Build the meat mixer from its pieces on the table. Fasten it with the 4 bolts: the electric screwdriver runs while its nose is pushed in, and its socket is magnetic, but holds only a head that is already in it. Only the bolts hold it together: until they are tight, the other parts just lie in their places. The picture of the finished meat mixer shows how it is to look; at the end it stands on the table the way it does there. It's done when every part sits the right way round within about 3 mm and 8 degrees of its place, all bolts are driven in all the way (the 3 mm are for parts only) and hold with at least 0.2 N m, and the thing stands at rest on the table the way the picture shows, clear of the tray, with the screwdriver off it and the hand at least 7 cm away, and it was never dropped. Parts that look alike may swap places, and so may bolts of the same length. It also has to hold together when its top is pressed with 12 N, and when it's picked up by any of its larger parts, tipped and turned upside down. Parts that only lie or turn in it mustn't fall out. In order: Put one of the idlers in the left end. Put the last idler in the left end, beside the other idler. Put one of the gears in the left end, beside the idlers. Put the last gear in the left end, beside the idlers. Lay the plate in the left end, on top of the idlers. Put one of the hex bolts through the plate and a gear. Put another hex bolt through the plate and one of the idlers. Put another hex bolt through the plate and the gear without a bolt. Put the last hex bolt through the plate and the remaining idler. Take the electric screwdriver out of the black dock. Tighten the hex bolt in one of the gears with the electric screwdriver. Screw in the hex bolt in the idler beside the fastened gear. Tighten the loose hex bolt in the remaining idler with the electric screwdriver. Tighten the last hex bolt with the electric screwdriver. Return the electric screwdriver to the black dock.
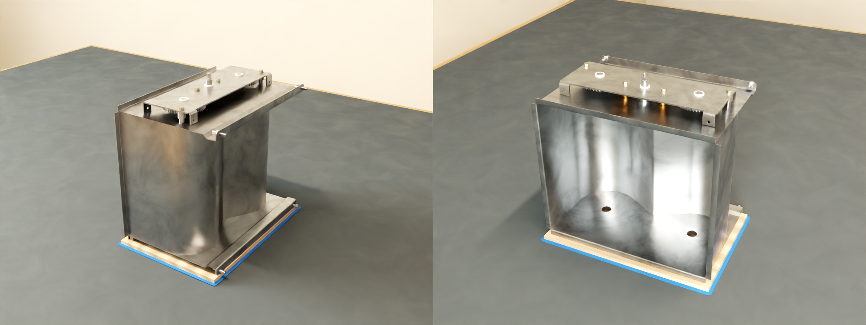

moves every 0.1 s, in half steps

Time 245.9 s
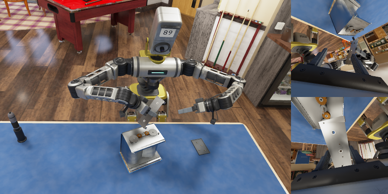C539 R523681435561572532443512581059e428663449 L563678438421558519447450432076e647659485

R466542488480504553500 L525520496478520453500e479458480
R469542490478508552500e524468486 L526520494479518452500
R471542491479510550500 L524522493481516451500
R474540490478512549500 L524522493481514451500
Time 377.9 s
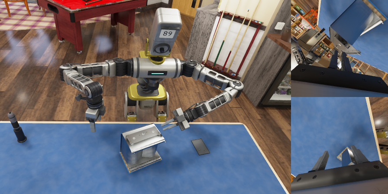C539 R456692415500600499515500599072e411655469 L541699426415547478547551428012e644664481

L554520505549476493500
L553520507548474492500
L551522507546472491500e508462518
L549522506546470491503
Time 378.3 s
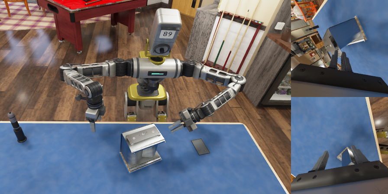C539 R456692415500600500515500599072e411656469 L552704427422559480562568460013e647658486

L549522506544468490500
L549524506542466489495
L549526506542464489500
L547526505541462488500
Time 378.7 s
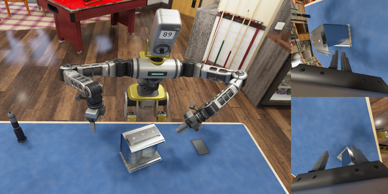C539 R456691415500600499515500599072e411656469 L563709428431570482572570500010e648652489

L547526505539460487500
L545526504538460489500
L545528504536460488500
L545528506535458487500e499484502
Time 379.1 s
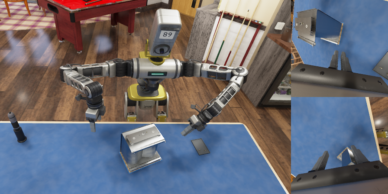C539 R456692415500600500515500599072e411656469 L573714430443581484571558540010e648647491

L545526506533456486500e503498504
L545528504532454488500e505510503
L544528503530454487500e505516503
L541528504528452486500
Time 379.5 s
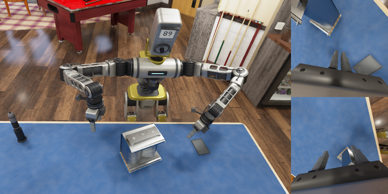C539 R456692415500600500515500599072e411655469 L582720431456589487557539573010e649648491

L540528506526452487500e503510499
L538528505524452486500
L541530504524450486500e498506495
L539530503522450485500e498512495
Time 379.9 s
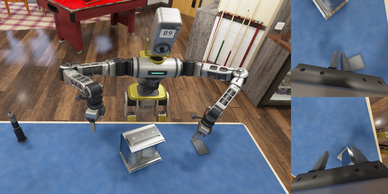C539 R456692415500600500515500599072e411655469 L591726432470595490529519594010e649649491

L537530504519448486500
L534532505518448485500e497510489
L534532505518448485500
L534534505516448484500
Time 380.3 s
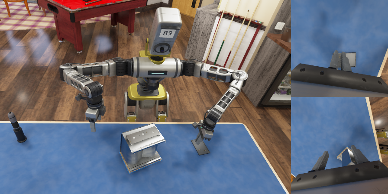C539 R456692415500600499515500599072e411655469 L598733433484599494493505600010e648651489

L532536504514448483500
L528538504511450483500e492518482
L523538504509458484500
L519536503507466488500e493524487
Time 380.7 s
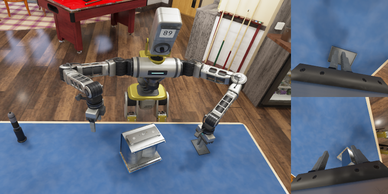C539 R456692415500600499515500599072e411655469 L604741434497600499460500592010e646654485

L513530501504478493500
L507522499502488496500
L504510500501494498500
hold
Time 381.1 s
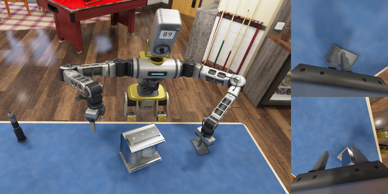C539 R456691415500600499515500599072e411656469 L605745434500600500452499588010e645657484

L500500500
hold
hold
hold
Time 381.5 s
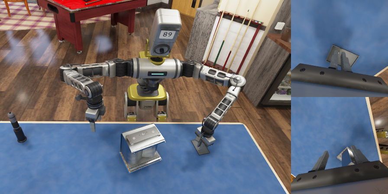C539 R456692415500600499515500599072e411656469 L605745434499600500452499588010e645657484

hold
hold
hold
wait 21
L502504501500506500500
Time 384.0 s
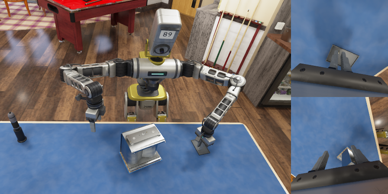C539 R456692415500600499515500599072e411656469 L605745434499600500452499588010e645657484

L505508503500514500500
L509514505500522500500
L511518506500530500500
L509522505500530500500
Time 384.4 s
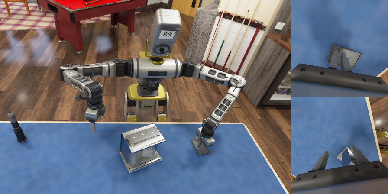C539 R456692415500600499515500599072e411656469 L607748435500600500466499594010e646658484

L507522504500524500500e504520505
Re500494500 L505522503500516500500
L502518501e502516501
L500514500
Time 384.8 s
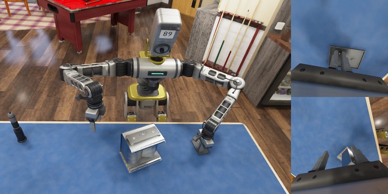C539 R456691415500600499515501599072e411656469 L608752435499600500479500598010e646661484

hold
L501502498
hold
hold
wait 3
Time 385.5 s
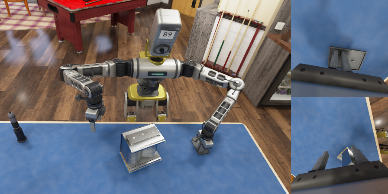C539 R456692415500600499515500599072e411656469 L608753435500600500478500598010e646663484

L500500500500500500490
hold
hold
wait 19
L500496500
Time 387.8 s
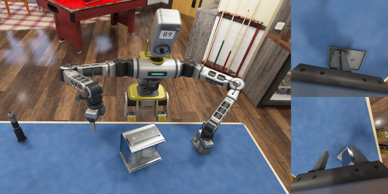C539 R456692415500600499515500599072e411656469 L608753435500600500478500598006e646663484

L500492500500502500500
L500488500500508500500
L500488500500516500500
L502492501500524500500
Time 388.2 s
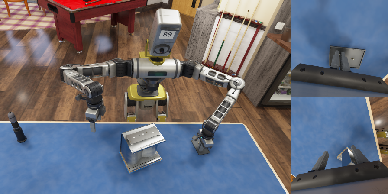C539 R456692415500600499515500599072e411656469 L608751435500600500484500599006e647662485

L502498501500530500500
L502500501500534500500
L504500500500534500500
L504500500500530500500
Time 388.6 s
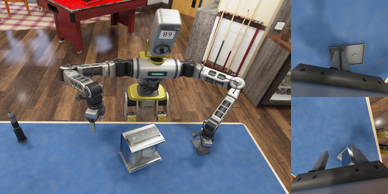C539 R456692415500600499515500599072e411656469 L609751435500600500508500600006e647662486

L502504501500524500500
L500508500500518500500
L500510500500510500500
L500510500
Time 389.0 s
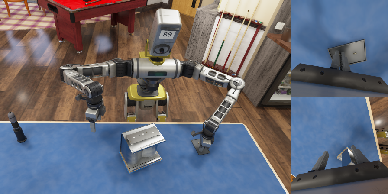C539 R456692415500600499515500599072e411656469 L609752435500600500522500598006e647662485

hold
L500504500
hold
hold
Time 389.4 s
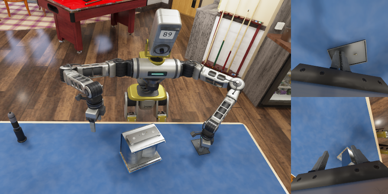C539 R456692415500600499515500599072e411656469 L609753435500600500522500598006e647663485

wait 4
L502500501500500500515
L502500501500500500504
L500500500
hold
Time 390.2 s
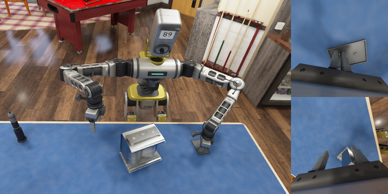C539 R456692415500600499515500599072e411656469 L609753435500600500522500598010e647663485

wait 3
L500498500
L500496500
L500490500500498500500
L500484500500496500500
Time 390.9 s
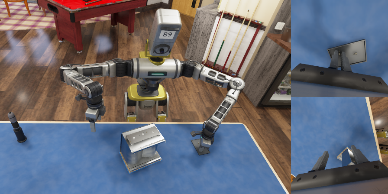C539 R456692415500600499515500599072e411656469 L609752435500600500521500598010e647663486

L496474500500488500500e501482503
L491468500500478500500
L489470499500472500500
L489478499500472500500
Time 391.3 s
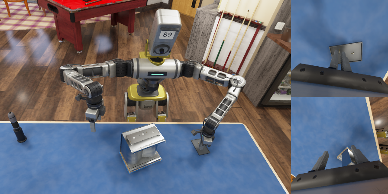C539 R456692415500600500515500599072e411656469 L608746435500600500507500600010e647659486

L491490500500480500500
L494498499500486500500
hold
L500502500
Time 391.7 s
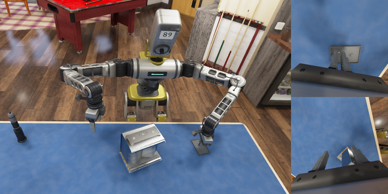C539 R456692415500600499515500599072e411656469 L606745435500600500496500600010e647659486

hold
hold
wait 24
L506506501500502500500
L513516501500504500500
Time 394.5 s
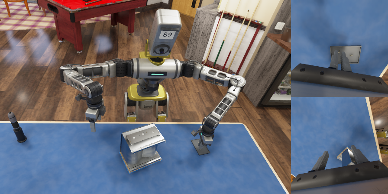C539 R456692415500600499515500599072e411656469 L607746435500600500497500600010e647659486

L520526502500504500500
L520530502500506500500
L515528501
L507522499
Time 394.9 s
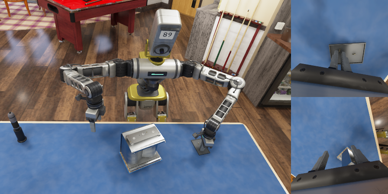C539 R456692415500600499515500599072e411656469 L610751435500600500500500600010e648662487

L501514498
L500508500
hold
hold
hold
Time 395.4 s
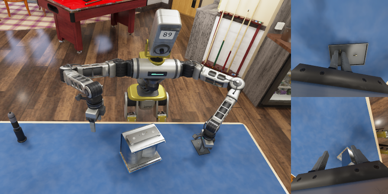C539 R456692415500600499515500599072e411656469 L611753435500600500500500600010e647663486

hold
hold
hold
L498500499500500500490
hold
L500502500
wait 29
L500500500
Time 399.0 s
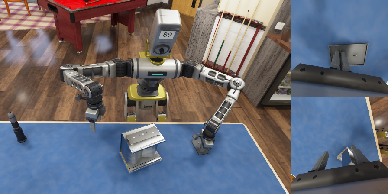C539 R456692415500600499515500599072e411656469 L610753435500600500500500600006e647663486

L498494499500502500500
L495484497502506501500
L487470495503516504500
L479462493503528506500
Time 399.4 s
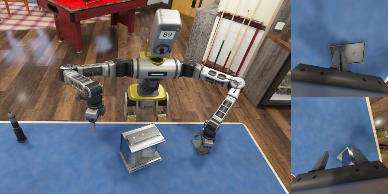C539 R456692415500600500515500599072e411656469 L609749435498600501508499600006e647662486

L474460493504540509500
L473460492506548515500
L473464492505554516500
L471468491502554517500
